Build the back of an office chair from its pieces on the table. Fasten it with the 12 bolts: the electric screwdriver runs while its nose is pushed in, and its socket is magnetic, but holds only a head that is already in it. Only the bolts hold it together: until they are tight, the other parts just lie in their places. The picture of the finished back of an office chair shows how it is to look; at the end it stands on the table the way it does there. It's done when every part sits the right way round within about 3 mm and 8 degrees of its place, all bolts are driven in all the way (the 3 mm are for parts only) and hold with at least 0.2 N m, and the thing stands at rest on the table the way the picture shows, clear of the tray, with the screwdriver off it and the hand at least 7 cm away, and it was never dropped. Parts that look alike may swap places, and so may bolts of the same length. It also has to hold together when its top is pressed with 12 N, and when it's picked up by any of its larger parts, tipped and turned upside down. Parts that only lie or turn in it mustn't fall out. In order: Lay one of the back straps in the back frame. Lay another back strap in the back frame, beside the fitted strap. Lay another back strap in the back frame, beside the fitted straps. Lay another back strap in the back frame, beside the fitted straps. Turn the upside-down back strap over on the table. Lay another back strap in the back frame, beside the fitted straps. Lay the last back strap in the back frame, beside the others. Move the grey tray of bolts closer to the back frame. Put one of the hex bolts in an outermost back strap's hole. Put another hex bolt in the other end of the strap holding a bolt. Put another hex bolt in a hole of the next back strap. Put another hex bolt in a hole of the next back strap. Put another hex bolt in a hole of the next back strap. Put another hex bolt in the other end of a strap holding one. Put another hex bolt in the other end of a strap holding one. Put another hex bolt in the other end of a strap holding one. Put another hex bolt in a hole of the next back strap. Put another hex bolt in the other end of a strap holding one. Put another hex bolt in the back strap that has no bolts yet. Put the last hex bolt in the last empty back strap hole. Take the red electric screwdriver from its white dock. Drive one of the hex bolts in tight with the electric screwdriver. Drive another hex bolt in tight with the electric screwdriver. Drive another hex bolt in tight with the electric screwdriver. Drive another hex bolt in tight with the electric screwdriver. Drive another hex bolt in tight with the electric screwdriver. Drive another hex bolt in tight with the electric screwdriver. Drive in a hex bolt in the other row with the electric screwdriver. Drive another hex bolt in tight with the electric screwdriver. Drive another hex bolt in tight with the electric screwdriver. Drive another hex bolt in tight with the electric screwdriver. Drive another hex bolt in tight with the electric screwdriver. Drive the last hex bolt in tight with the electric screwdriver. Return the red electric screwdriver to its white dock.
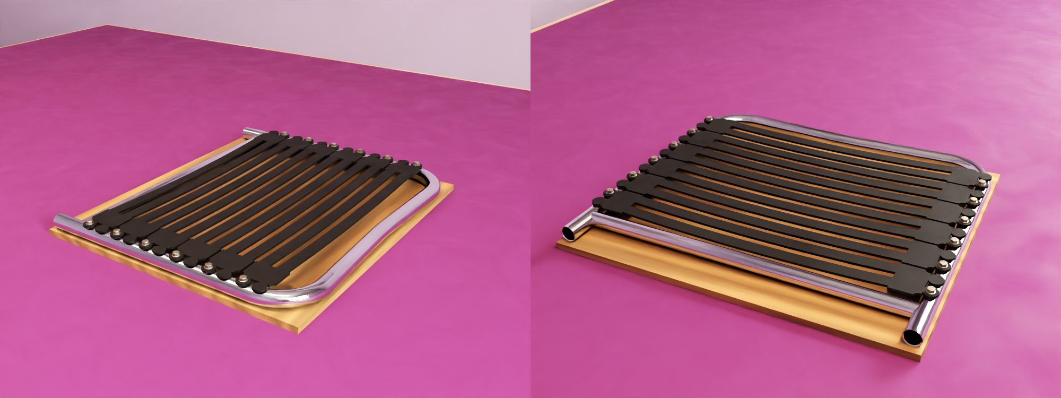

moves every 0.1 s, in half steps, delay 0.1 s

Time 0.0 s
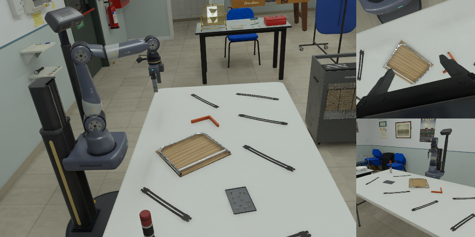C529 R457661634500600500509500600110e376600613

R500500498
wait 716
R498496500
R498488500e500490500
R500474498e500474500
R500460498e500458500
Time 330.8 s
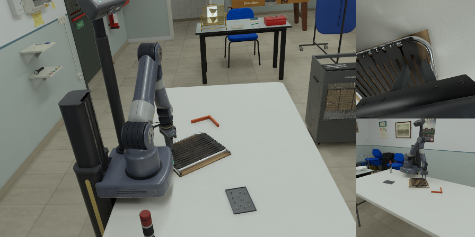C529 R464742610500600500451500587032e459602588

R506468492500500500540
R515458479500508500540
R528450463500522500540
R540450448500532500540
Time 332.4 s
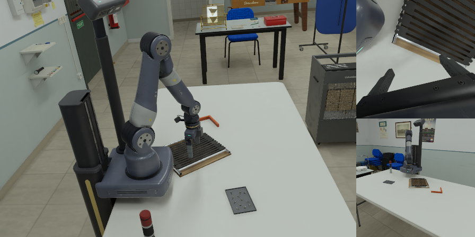C529 R500718563499600501537500593110e471582544

R557494424498540500500
R559494419498538500500
R561494417500540498500
R559496419498540498500
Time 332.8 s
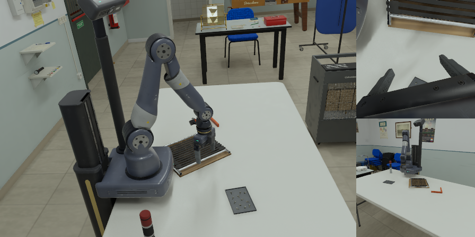C529 R513716547499600500563500578110e476582535

R561500421498540500500
R563504423498542500500
R563508425498542498500
R561512425498544498500
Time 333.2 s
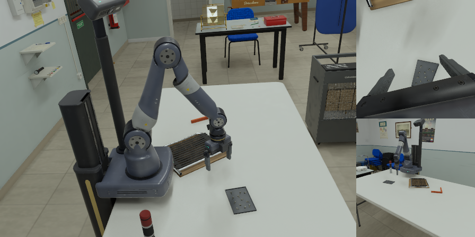C529 R526716530499600501584500555110e483585527

R559516427500544500500
R551522434500542500500
R542530444498538500500
R526530463498526498500
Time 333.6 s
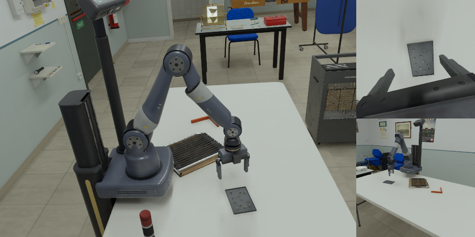C529 R538720514499600501597500524110e493590519

R511528482498512498500
R504520494500504498500
hold
hold
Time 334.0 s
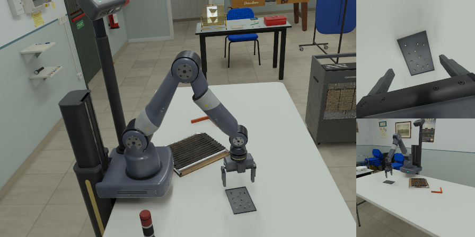C529 R542726509500600500599500512110e498595516

hold
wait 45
R498502498
R500516496
R502530494
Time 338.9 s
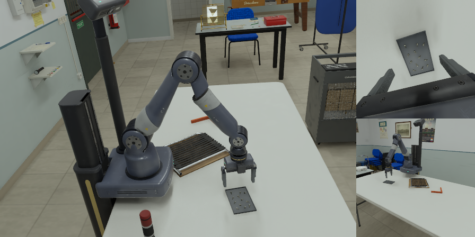C529 R542726509500600500599500512110e499595516

R504540494
R504542494
R502540494
R500538496500500500500
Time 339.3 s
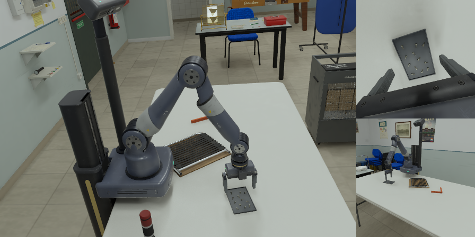C529 R543734507500600500599500512110e504600514

R500538498
R500538498
R498532498500500500500
R496524498
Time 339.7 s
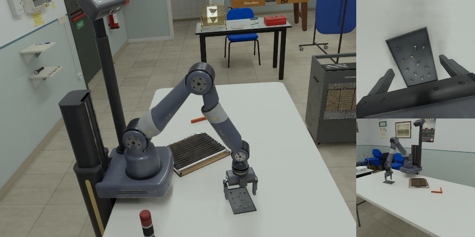C529 R543743507500600500599500512110e510607512

R498514500
R500508500
hold
hold
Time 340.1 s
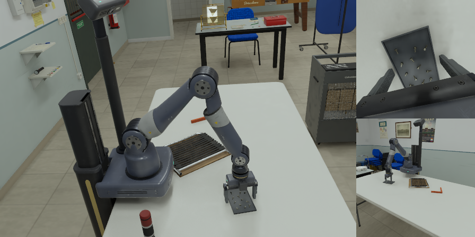C529 R543747507500600500599500512110e513610512

R498498500500500500460
R498498500500500500460
R498498500500500500460
R500498500500500500460
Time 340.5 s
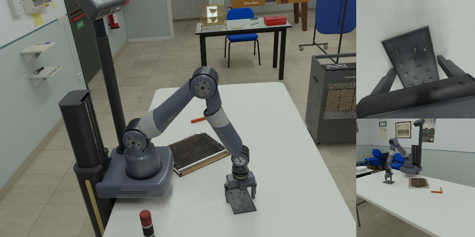C529 R543747507499600500599500512097e513610512

R500498500500500500490
R500498500500500500490
R500498500500500500490
hold
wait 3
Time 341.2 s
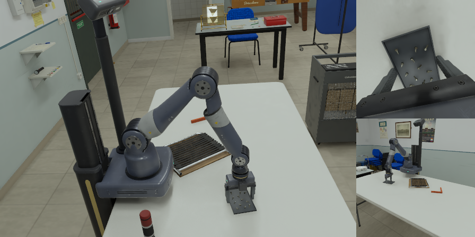C529 R543747507499600500599501512096e513610512

hold
hold
hold
hold
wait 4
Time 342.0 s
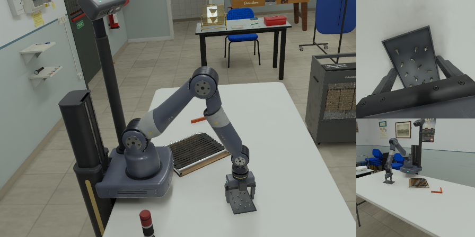C529 R543747507499600500599501511096e513610512

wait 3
R500496500
R500492500
R500488500
R500480500
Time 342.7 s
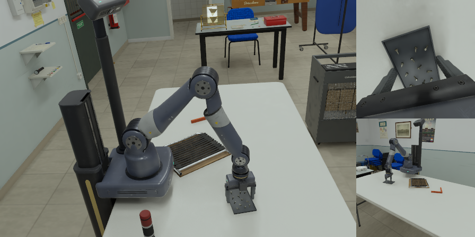C529 R543747507499600500599501512096e513610512

R496472494
R489462488500498498500
R483454477500490500500
R478448465500482500500
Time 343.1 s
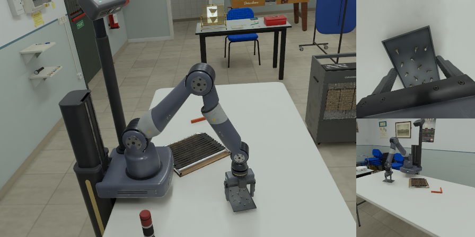C529 R542741505500600500599500514096e509606512

R474446455500476500500
R466444449500476500500
R462444446500476500500
R460444444500476500500
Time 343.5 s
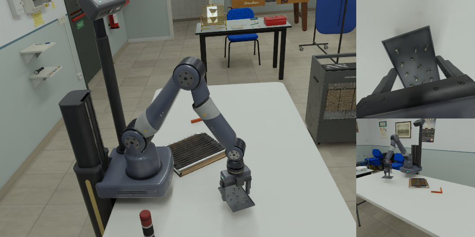C529 R536731495499600500595501531096e500598507

R462446444500476500500
R461450442500476500500
R459454442500478500500
R457454442498478500500
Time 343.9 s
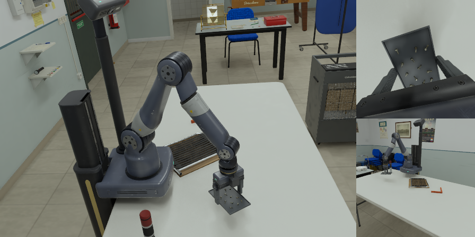C529 R527720482499600501588500548096e488591503

R455452440498476500500
R455454440500476500500
R455454440500478500500
R455454440500478500500
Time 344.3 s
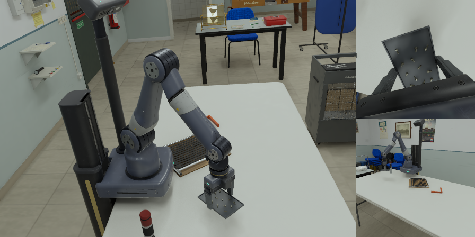C529 R517711469499600501577500563096e478586500

R457454442500478500500
R459454442498478498500
R459454440498476498500
R459460440500476500500
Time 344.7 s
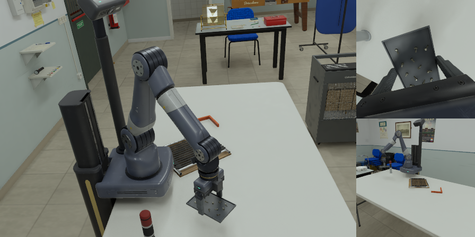C529 R508702456500600500565500576096e468583499

R459458436500476500500
R459456442498478500500
R460454444498478500500
R458454444498476500500
